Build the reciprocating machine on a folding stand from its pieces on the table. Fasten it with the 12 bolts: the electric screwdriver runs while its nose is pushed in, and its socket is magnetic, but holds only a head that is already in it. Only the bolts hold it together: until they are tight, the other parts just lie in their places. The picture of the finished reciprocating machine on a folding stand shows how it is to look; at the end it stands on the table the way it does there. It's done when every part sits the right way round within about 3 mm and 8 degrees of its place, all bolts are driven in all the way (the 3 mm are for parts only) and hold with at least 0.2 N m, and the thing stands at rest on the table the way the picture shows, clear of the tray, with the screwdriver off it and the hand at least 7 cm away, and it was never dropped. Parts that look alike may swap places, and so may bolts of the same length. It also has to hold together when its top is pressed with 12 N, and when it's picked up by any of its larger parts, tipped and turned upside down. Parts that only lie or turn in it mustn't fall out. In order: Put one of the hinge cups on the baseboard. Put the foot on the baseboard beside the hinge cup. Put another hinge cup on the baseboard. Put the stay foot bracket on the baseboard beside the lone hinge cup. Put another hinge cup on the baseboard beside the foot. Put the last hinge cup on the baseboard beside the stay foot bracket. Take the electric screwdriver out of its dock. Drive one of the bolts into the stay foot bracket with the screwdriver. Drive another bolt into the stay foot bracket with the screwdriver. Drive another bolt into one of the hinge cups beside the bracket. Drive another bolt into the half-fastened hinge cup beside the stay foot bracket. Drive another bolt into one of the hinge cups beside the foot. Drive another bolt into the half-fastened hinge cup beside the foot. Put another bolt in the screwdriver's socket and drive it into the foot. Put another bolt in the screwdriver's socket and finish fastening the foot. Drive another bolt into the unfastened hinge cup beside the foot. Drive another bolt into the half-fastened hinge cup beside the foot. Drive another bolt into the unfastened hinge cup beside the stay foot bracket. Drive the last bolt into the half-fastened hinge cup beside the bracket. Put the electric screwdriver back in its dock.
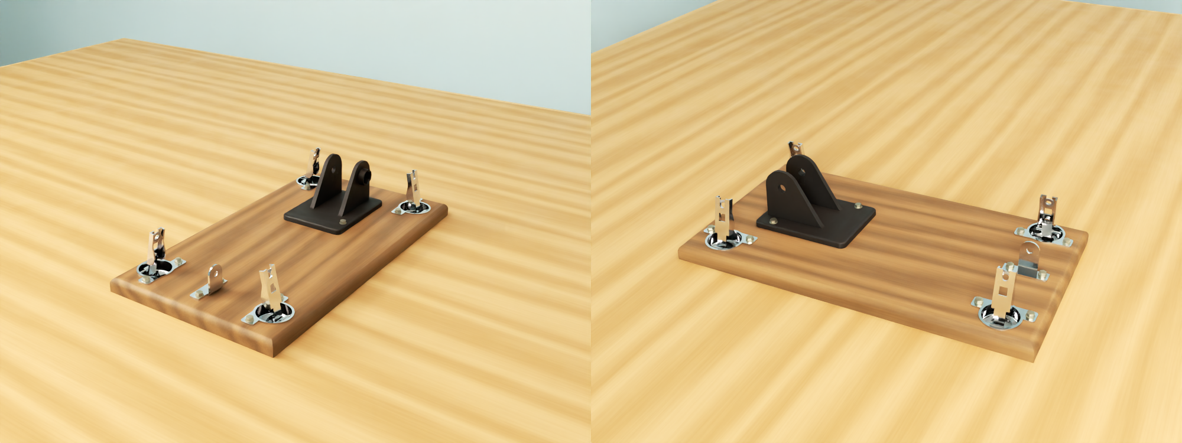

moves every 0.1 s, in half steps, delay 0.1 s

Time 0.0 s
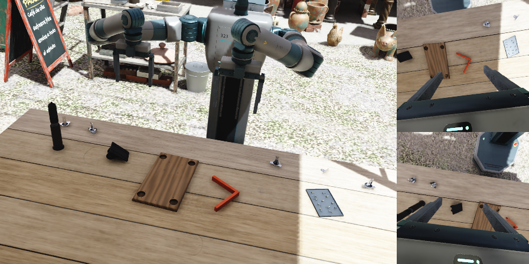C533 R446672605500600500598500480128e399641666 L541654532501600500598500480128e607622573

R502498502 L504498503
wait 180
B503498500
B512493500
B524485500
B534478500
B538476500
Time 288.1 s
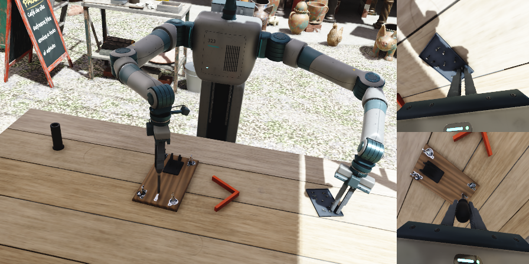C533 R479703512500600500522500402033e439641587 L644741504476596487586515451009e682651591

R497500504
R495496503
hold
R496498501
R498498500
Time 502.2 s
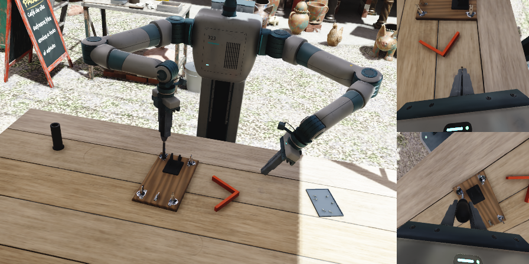C533 R480706566500600500559500419033e407641610 L573725537448585512513494599002e672645580

L345482521501508539500e446544461
R500508502 L348482519501508539500
L350484518501506539500
L360486518499504535500
L385488516499504528500
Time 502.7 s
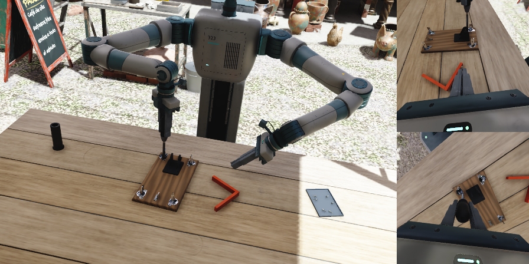C533 R480707566500600500559500419033e407641610 L543722540430569515519498598002e661654573

R499508504 L416490512500502522500e461536480
L450494507
hold
L489496502499500504500
L498498502
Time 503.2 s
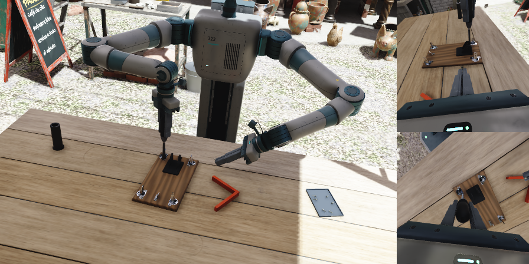C533 R480707566500600500559500419033e407641610 L533721542423562516520500598002e657658571

hold
hold
hold
hold
hold
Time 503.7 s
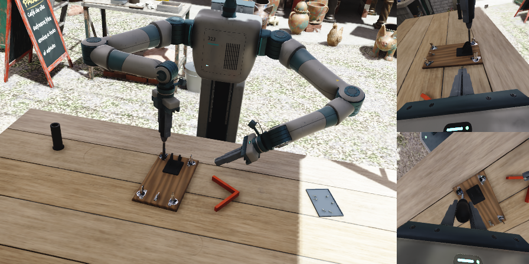C533 R480707566500600500559500419033e407641610 L533721542423562516520500598002e657658571

hold
hold
hold
hold
hold
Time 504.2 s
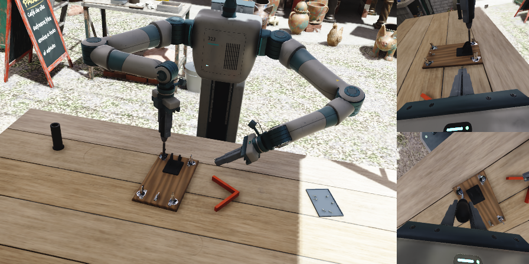C533 R480707566500600500559500419033e407641610 L533721542423562516520500598002e657658571

hold
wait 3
R499500504
R499496504
R499494504
hold
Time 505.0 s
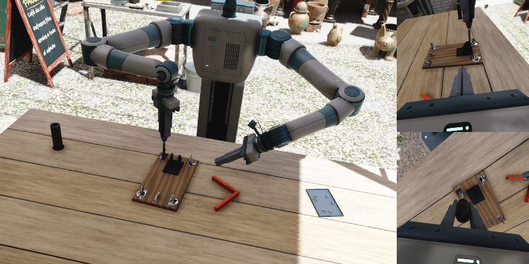C533 R480706566500600500559500419033e407641610 L533721542423562516520500598002e657658571

hold
hold
hold
hold
hold
hold
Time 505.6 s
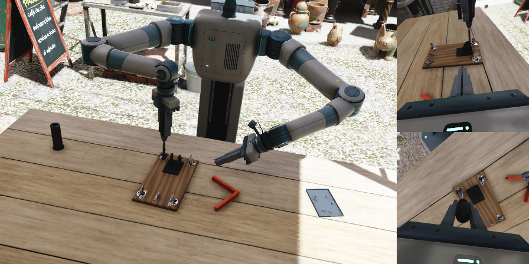C533 R480706566500600500559500419033e407641610 L533721542423562516520500598002e657658571

hold
hold
hold
hold
hold
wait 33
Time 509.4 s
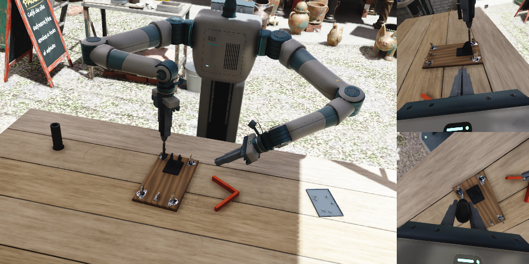C533 R480706566500600500559500419033e407641610 L533721542423562516520500598002e657658571

hold
hold
hold
hold
hold
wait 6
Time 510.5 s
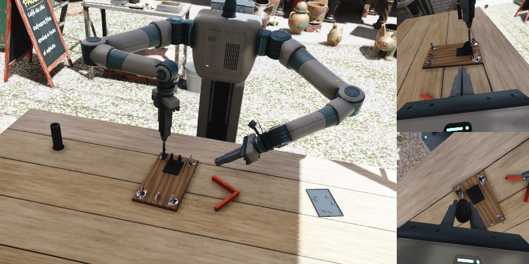C533 R480706566500600500559500419033e407641610 L533721542423562516520500598002e657658571

hold
hold
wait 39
R497500504500500498500
R491500504501500494500
R481502504498500487500
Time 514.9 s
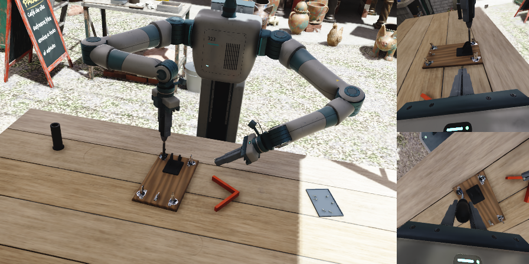C533 R480706566500600500559499419033e406641611 L533721542423562516520500598002e657658571

R470502506498500479500
R464504507495500473500e441518570
R460506508494500470500
R459508510494500468500
R459508510494500468500
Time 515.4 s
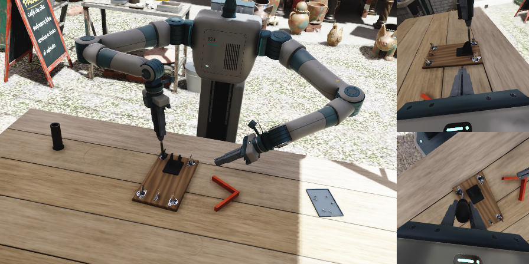C533 R474707567518598497558487419033e395645625 L532721542423562516520500598002e657659571

R459510510494500468500 L500498502
R459512510496500469500
R462512509496500471500
R466506510497500475500
R470488508498500481500
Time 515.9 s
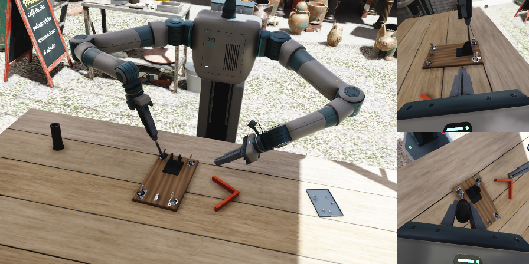C533 R467709569541591492553470420033e386651642 L532721542423562516520500598002e657659571

R470462506
R480436500499502494500
R493422495503508496500
R519420485507518495500e509468477
R552428475513528494500
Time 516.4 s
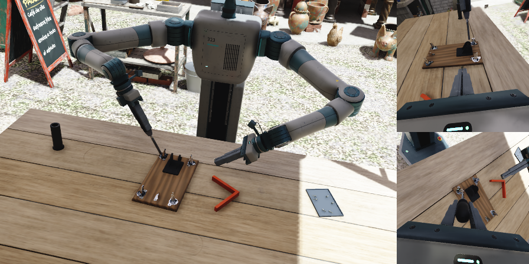C533 R462700569546588492549467419033e385648645 L532721542423562516520500598002e657659571

R581436463518536491500
R598446456520540490500
R607452452520542490500e548482410
R612456450520542490500
R614460449522544490500
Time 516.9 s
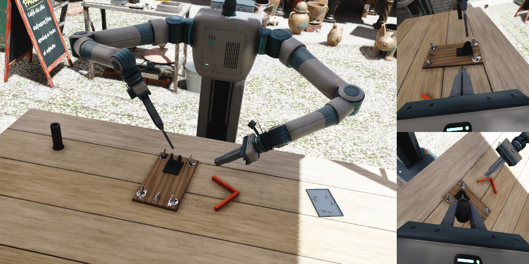C533 R478689561549587491526476406033e392643630 L532721542423562516520500598002e656658571

R614462449522544490500e563478408
R612468449522544490500
R612474449522542490500
R605486453520538490500
R591502463516532491500
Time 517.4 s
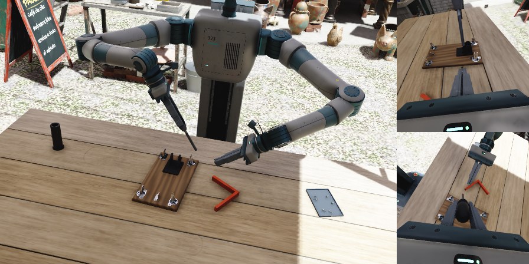C533 R500684550551585490496491400033e405639612 L532721542423562516520500598002e657658571

R570516475511522494500
R543522486
R524518494
R510510500500502498500
hold
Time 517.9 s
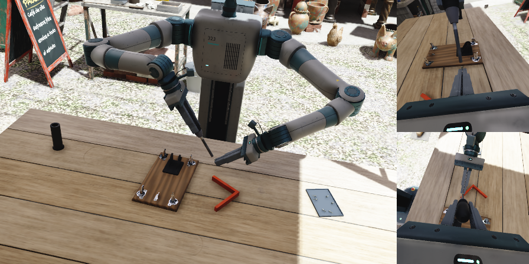C533 R511687546553584490484498401033e411641606 L533721542423562516520500598002e657658571

hold
hold
hold
hold
hold
hold
hold
hold
hold
L500496502
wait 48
R499498504
R501502504
R501506504
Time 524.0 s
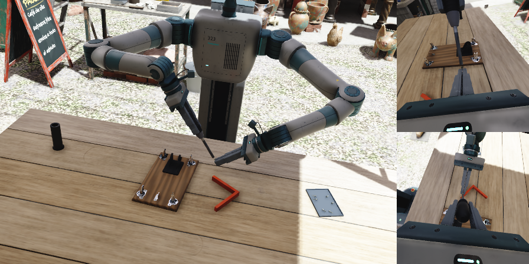C533 R512687546553584489484498401033e411642606 L533721542423562516520500598002e657658571

R504508503
R504508503
R504504503
R504500503
R506496503
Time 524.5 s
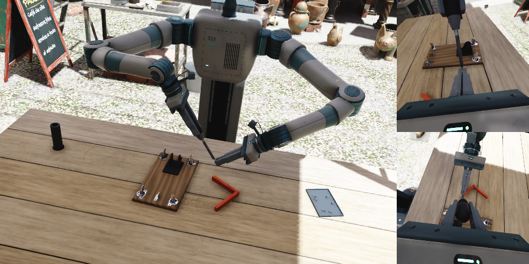C533 R512689546553584489484498401033e411642606 L533721542423562516520500598002e657658571

R506496501
R506496501
R510494500501500504500e515486487
R521486498503500517500
R529482498505500525500
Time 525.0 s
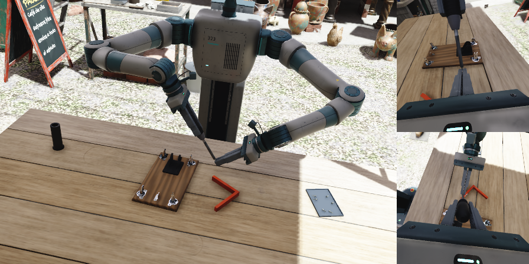C533 R514689545552585489483498401033e413640604 L533721542423562516520500598002e657657571

R527484497506500524500
hold
hold
R500496502500500500500
hold
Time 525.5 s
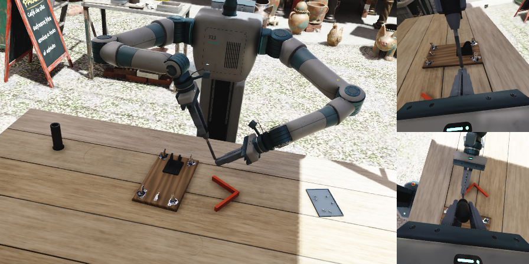C533 R517687545541591492484499401033e420634599 L533721542423562516520500598002e657657571

hold
R502498502
hold
hold
R499496504
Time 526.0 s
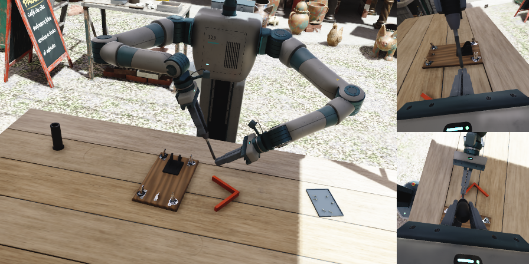C533 R517687545541591492484498401033e420634599 L533721542423562516520500598002e657657571

R499494504
R499492504
hold
hold
hold
R498496502
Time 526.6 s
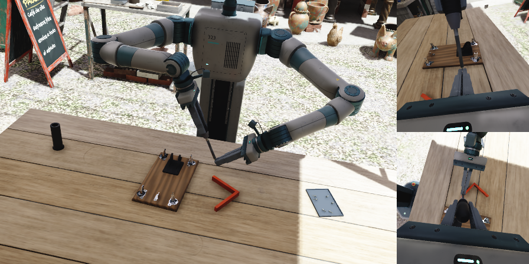C533 R517686545541591492484499401033e420634599 L533721542423562516520500598002e657657571

hold
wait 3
R495498503499500496500
R478506506495500483500
R466514510493500472500
R466516510495500475500
